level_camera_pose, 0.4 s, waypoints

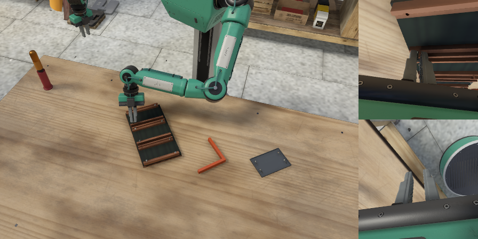R -496 962 1390, 0 100 0, 68 0 74, 18. L -205 1075 889, 3 89 -46, 100 -1 4, 6. Base. Camera 1122, 0 77 64, 100 0 0
R376741597500600500568500574018 L449769472503589454600499504006 B500500500

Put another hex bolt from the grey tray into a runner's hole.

R376741597500600500567500574018 L449770472502589454600500504005 B500500499
